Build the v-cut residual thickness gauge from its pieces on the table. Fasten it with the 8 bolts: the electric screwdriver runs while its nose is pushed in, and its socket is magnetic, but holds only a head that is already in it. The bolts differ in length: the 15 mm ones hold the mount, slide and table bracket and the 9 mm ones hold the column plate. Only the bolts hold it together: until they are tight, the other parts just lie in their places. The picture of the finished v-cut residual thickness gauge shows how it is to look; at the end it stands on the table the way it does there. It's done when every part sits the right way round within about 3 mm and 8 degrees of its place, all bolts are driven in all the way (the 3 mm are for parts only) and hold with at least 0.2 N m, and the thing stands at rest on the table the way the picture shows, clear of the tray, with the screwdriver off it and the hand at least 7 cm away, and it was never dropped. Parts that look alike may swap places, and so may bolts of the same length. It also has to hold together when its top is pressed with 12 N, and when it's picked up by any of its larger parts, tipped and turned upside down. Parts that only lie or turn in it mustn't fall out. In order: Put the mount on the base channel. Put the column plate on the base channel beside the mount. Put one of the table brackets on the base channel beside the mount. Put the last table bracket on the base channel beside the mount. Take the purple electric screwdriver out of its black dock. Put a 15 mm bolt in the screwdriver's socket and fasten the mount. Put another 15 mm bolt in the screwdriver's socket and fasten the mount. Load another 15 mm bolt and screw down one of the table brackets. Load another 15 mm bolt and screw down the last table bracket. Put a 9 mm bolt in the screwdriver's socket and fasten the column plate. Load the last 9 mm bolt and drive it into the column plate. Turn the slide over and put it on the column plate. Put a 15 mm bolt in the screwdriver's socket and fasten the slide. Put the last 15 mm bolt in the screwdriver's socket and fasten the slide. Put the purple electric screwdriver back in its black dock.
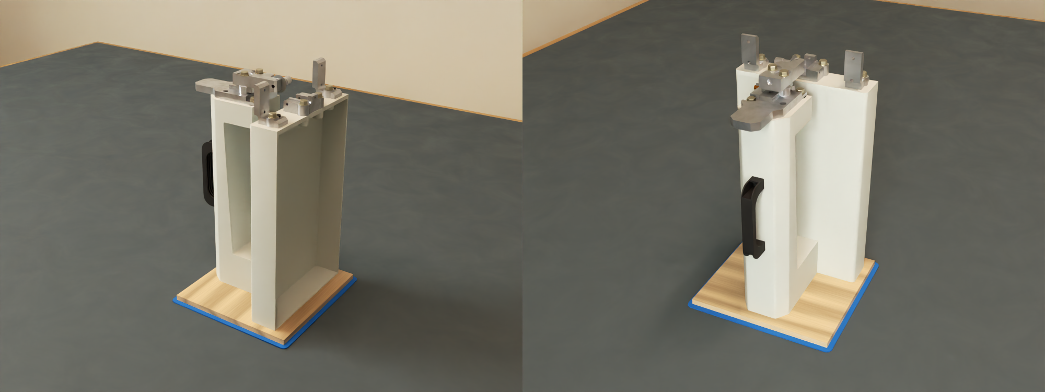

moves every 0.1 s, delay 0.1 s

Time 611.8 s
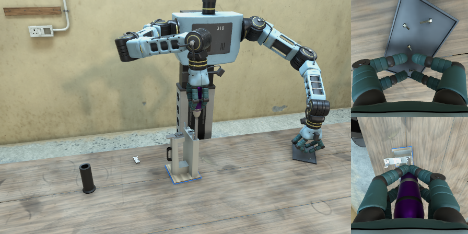C526 R520595464502600501524501403000t520493629i519505631m481510629r481490630e458554507 L647668501499600503600501506006t519511609i519489609m481489609r481511609e653582569

hold
hold
hold
hold
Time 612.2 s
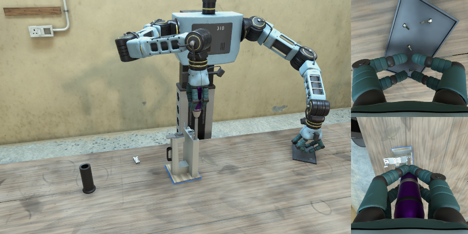C526 R520595464502600501523501403000t520494629i519505631m481510629r481489630e458554507 L647668501499600503600501506006t519511609i519489609m481489609r481511609e653582569

hold
hold
hold
hold
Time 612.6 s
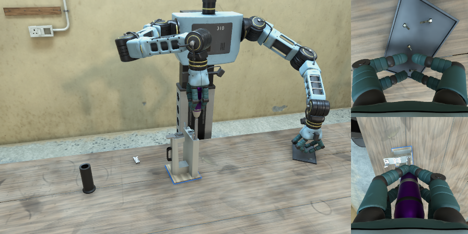C526 R520595464502600501523501403000t520494629i519505631m481510629r481489630e458554507 L647668501499600503600501506006t519511609i519489609m481489609r481511609e653582569

hold
hold
hold
hold
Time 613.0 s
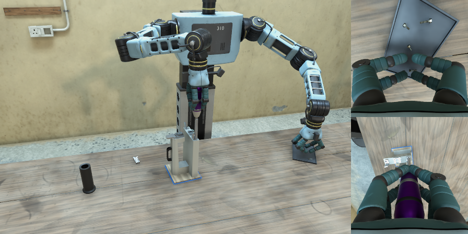C526 R520595464502600501523501403000t520494629i519505631m481510629r481489630e458554507 L647668501499600503600501506006t519511609i519489609m481489609r481511609e653582569

hold
hold
hold
hold
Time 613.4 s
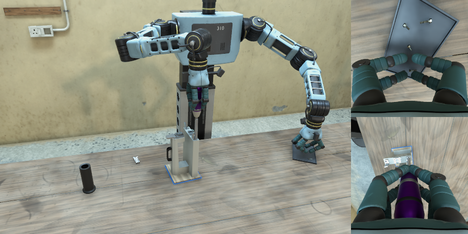C526 R520595464502600501523501403000t520494629i519505631m481510629r481489630e458554507 L647668501499600503600501506006t519511609i519489609m481489609r481511609e653582569

hold
hold
hold
hold
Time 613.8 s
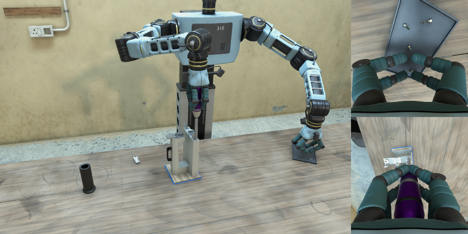C526 R520595464502600501523501403000t520494629i519505631m481510629r481489630e458554507 L647668501499600503600501506006t519511609i519489609m481489609r481511609e653582569

hold
hold
hold
hold
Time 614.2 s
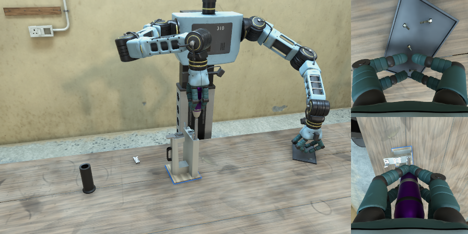C526 R520595464502600501523501403000t520494629i519505631m481510629r481489630e458554507 L647668501499600503600501506006t519511609i519489609m481489609r481511609e653582569

hold
hold
hold
hold
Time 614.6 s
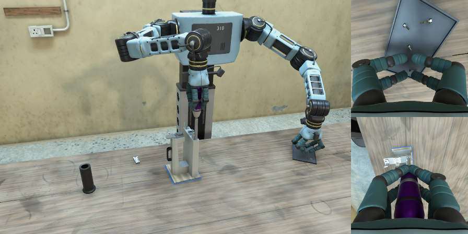C526 R520595464502600501523501403000t520494629i519505631m481510629r481489630e458554507 L647668501499600503600501506006t519511609i519489609m481489609r481511609e653582569

hold
hold
hold
hold
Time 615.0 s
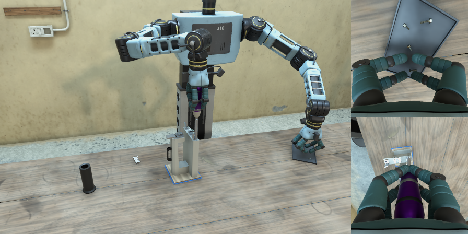C526 R520595464502600501523501403000t520494629i519505631m481510629r481489630e458554507 L647668501499600503600501506006t519511609i519489609m481489609r481511609e653582569

hold
hold
hold
hold
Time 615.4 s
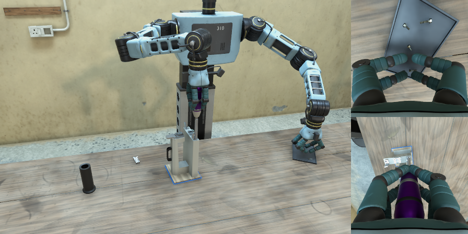C526 R520595464502600501523501403000t520494629i519505631m481510629r481489630e458554507 L647668501499600503600501506006t519511609i519489609m481489609r481511609e653582569

hold
hold
hold
hold
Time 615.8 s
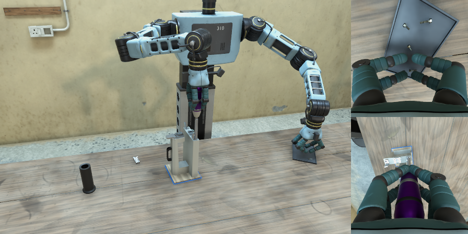C526 R520595464502600501523501403000t520494629i519505631m481510629r481489630e458554507 L647668501499600503600501506006t519511609i519489609m481489609r481511609e653582569

hold
hold
hold
hold
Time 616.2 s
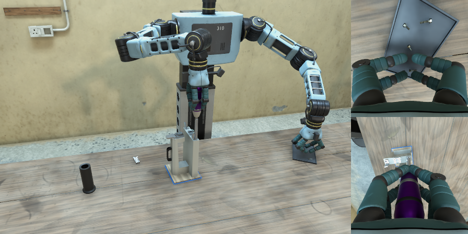C526 R520595464502600501523501403000t520494629i519505631m481510629r481489630e458554507 L647668501499600503600501506006t519511609i519489609m481489609r481511609e653582569

hold
hold
hold
hold
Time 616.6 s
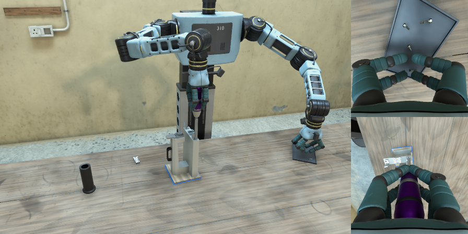C526 R520595464502600501523501403000t520494629i519505631m481510629r481489630e458554507 L647668501499600503600501506006t519511609i519489609m481489609r481511609e653582569

hold
hold
hold
hold
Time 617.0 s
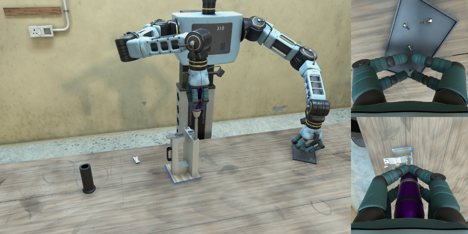C526 R520595464502600501523501403000t520494629i519505631m481510629r481489630e458554507 L647668501499600503600501506006t519511609i519489609m481489609r481511609e653582569

hold
hold
hold
hold
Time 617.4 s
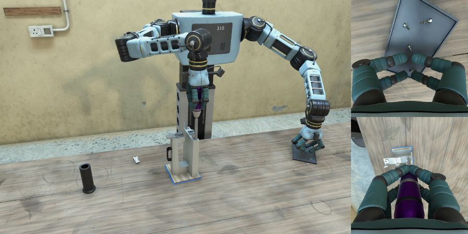C526 R520595464502600501523501403000t520494629i519505631m481510629r481489630e458554507 L647668501499600503600501506006t519511609i519489609m481489609r481511609e653582569

hold
hold
hold
hold
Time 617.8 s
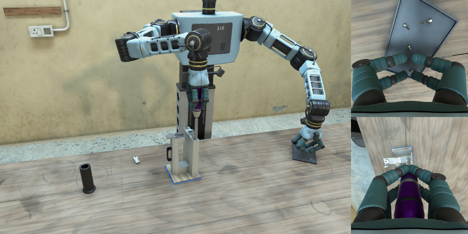C526 R520595464502600501523501403000t520494629i519505631m481510629r481489630e458554507 L647668501499600503600501506006t519511609i519489609m481489609r481511609e653582569

hold
hold
hold
hold
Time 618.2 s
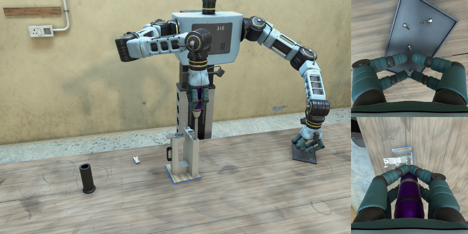C526 R520595464502600501523501403000t520494629i519505631m481510629r481489630e458554507 L647668501499600503600501506006t519511609i519489609m481489609r481511609e653582569

hold
hold
hold
hold
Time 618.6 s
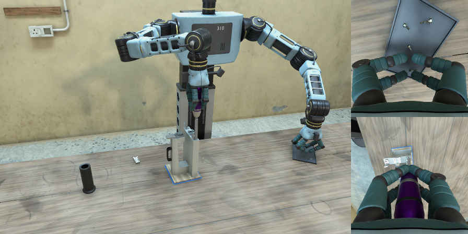C526 R520595464502600501523501403000t520494629i519505631m481510629r481489630e458554507 L647668501499600503600501506006t519511609i519489609m481489609r481511609e653582569

hold
R499502501 L499500501499499500500
R499501501 L500502501499497500500
R499498501 L501506502500493500500
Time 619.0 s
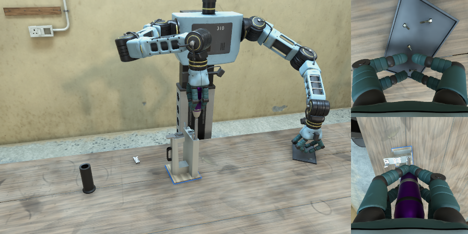C526 R520595464502600501523501403000t520494629i519505631m481510629r481489630e458554507 L647668501499600502600501506006t519511609i519489609m481489609r481511609e653582569

R499494501 L503510502500489500500
R499491501 L503513502500488500500
R499486501 L503513501499491500500
R499481502 L501511501499494500500
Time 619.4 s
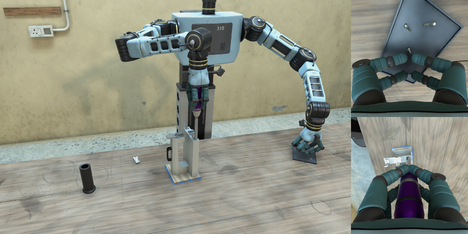C526 R520593464501600502523501403000t520494629i519505631m481510629r481489630e458553507 L648672501498600502598501518006t519511609i519489609m481489609r481511609e652584569

R500482503 L500509502
R500485502 L499507502
R500489500
R499493499 L499504502
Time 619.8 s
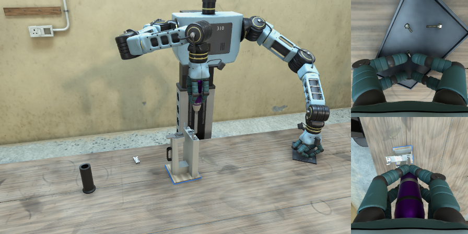C526 R520588464501600501523501403000t520494629i519505631m481510629r481489630e459551506 L648675501498600501598502522005t519511609i519489609m481490608r481510608e651585569

R500496500 Lm500499501r500501501
hold
Lt500498500i500502500m500501501r500499501
Lt500496500i500504500m500504501r500496501
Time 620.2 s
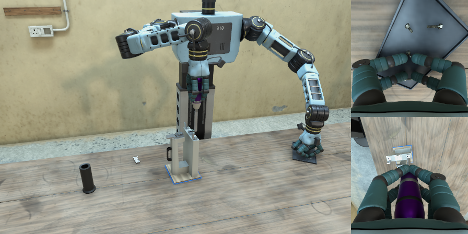C526 R520587464501600501523501403000t520494629i519505631m481510629r481489630e459551506 L648675501498600501598501522005t519511609i519489609m481490608r481510608e651585569

R500499501 Lt500496501
Lt500496501i500504501m500504501r500496501
L500503501t500500501i500500501m500500501r500500501
Lt500497498i500505497m500505497r500495497
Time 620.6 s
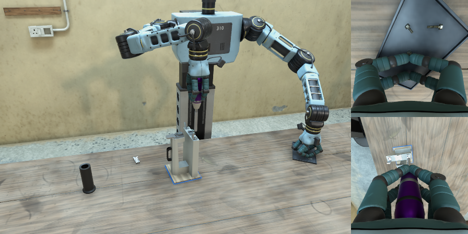C526 R520587464501600501523501403000t520494629i519505631m481510629r481489630e459551506 L648675501498600501598501522000t519506608i519493608m481493608r481507608e651585569

Lt500499499i500503498m500503498r500497498
hold
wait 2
L500500502
L500495502
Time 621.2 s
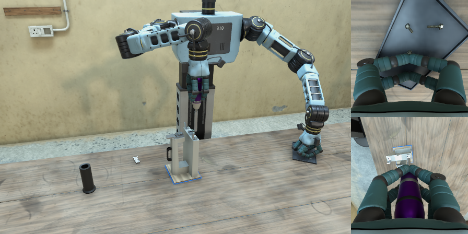C526 R520587464501600501523501403000t520494629i519505631m481510629r481489630e459551506 L648675501498600501598501522000t519505608i519495607m481494607r481506607e651585569

L500490502
L500487501m500503499r500497499
L500488501t500498499i500503498m500504498r500496498
Li500504498m500505498r500495498
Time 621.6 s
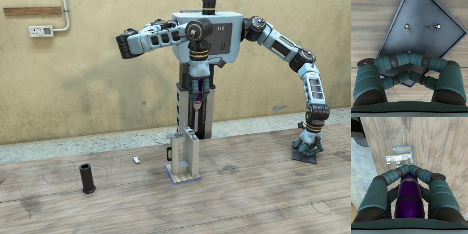C526 R520587464501600501523501403000t520494629i519505631m481510629r481489630e459551506 L648672501498600501598501521000t519505608i519495608m481494608r481506608e653583570

Lm500505497r500494497
Lt500497498i500505497m500506496r500494496
Lt500496497i500506496m500507495r500493495
Li500506495
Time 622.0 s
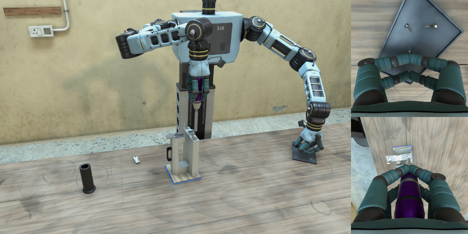C526 R520587464501600501523501403000t520494629i519505631m481510629r481489630e459551506 L648671501498600501598501521000t519505608i519495608m481494608r481506608e653583570

Lt500495496i500507494m500508494r500492494
hold
Lt500494496i500508494m500509493r500491493
Li500509493
Lt500494495m500510492r500490492
Lt500493495i500510492
Lt500493494m500511491r500489491
Li500511491
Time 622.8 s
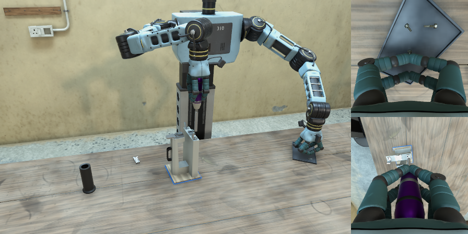C526 R520587464501600501523501403000t520494629i519505631m481510629r481489630e459551506 L648671501498600501598501521000t519505608i519495608m481495608r481505608e653583570

hold
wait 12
R499499501500500499500 L499499501500501500500
R499500502500500497500 L499497501500502500500
R498501502501500495500 L498495501500505500500
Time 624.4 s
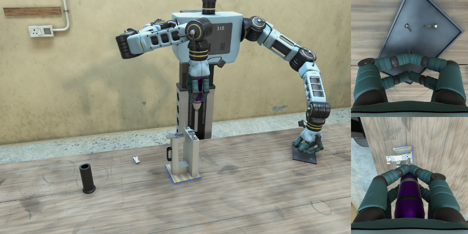C526 R520587464502600501523501403000t520494629i519505631m481510629r481489630e459551506 L648671501498600501598502521000t519505608i519495608m481495608r481505608e653583570

R497503502502500490500 L498491501500509500500
R497505501503500486500 L497488500500514500500
R496507501504500482500 L496484500500518500500
R496509502504500479500e476513512 L494482499500521500500
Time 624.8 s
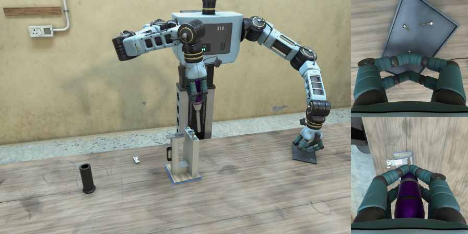C526 R520589464516599505523501403000t520494629i519505631m481510629r481489630e454555509 L648668501498600502600502506000t519505608i519495608m481495608r481505608e654581571

R495510502505500477500 L493481499500522500500e505492499
R495510502505501476500 L492481499500523500500
R495508501505501476500 L492481498500523500500
R495511502504501477500 L491483498500523501500
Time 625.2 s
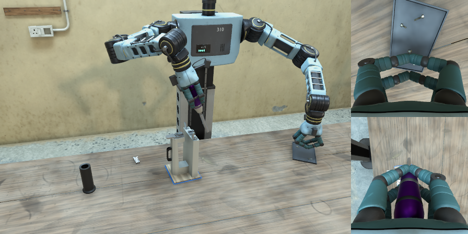C526 R519592464542590510522501403000t520494629i519505631m481510629r481489630e445559514 L645661500499600502598501479000t519505608i519495608m481495608r481505608e656578571

R495511501504500477500 L490484498500523501500
R496512501505500477500 L490484497500523501500
R496511501505500476500 L489484497500523500500
R496511501505500476500 L488484498500523500500
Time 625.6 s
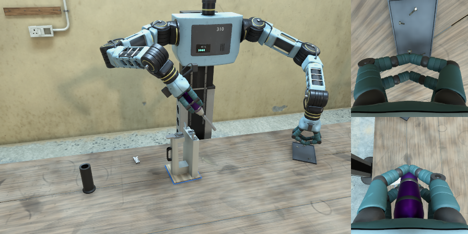C526 R519596464563577514522500403000t520494629i519505631m481510629r481489630e440563518 L642656499499600502590502456000t519505608i519495608m481495608r481505608e656577570

R496511501504501477500 L488485498500523500500
R497512501504501477500 L488486498500523500500
R497512501505501477500 L487487497500523501500
R497512501505500477500 L487487497500523501500
